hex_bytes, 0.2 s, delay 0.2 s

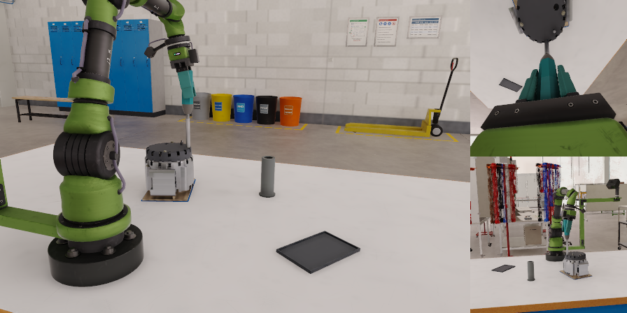R -128 94 1027, 20 98 -3, 4 2 100, 36. Camera 383, 0 26 97, 100 -1 0

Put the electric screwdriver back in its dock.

6B07D48287E780078EFF0
